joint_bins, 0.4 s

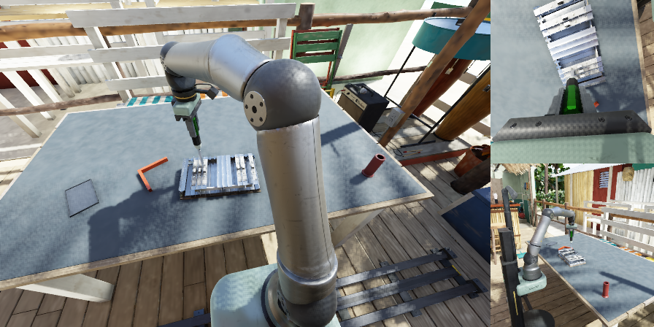R joints -10 23 17 80 -7 78 -44, 541 203 240, 0 0 -100, -95 32 0, 27. Torso joints 380. Base. Camera 10 134 630, 66 -14 -74, -20 -98 0

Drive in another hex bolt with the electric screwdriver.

130 127 128 133 128 125 126 0 128 128 128 128
